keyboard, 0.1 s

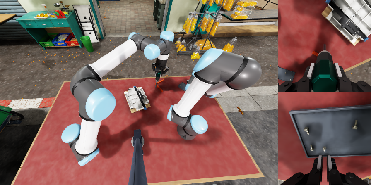R 575 811 632, 31 92 23, -62 1 79, 8. L 158 533 544, 0 100 -3, -90 1 44, 33. Camera 852, 0 83 56, 100 0 0

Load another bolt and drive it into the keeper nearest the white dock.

R> a1 f2 s1 L> x33
